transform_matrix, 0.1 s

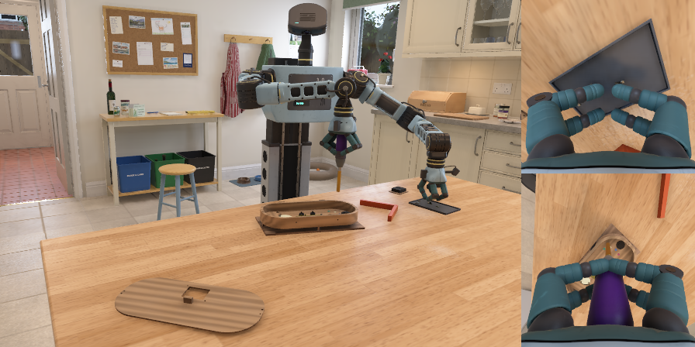R 503 -67 960, 1 1 -100, 81 59 1, 0, tips 19 -5 106, 19 7 106, -19 15 108, -19 -14 108. L 513 316 777, 0 2 -100, 97 -23 0, 8, tips 19 12 109, 19 -12 109, -19 -12 109, -19 12 109. Base. Camera 1630 -737 1228, -91 32 -25, 33 94 2
right matrix: -0.586 0.810 0.009 0.503 0.810 0.586 0.007 -0.067 0.000 0.011 -1.000 0.960; gripper: 0.000; thumb: 0.019 -0.005 0.106; index: 0.019 0.007 0.106; middle: -0.019 0.015 0.108; ring: -0.019 -0.014 0.108
left matrix: 0.231 0.973 0.004 0.513 0.973 -0.231 0.024 0.316 0.025 -0.001 -1.000 0.777; gripper: 0.008; thumb: 0.019 0.012 0.109; index: 0.019 -0.012 0.109; middle: -0.019 -0.012 0.109; ring: -0.019 0.012 0.109
base: 0.000 0.000 0.000

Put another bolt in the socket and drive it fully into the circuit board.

right matrix: -0.551 0.835 0.009 0.468 0.835 0.551 0.007 -0.013 0.000 0.011 -1.000 0.966; thumb: 0.019 0.002 0.100; index: 0.019 -0.004 0.096; middle: -0.019 -0.001 0.095; ring: -0.019 0.001 0.096
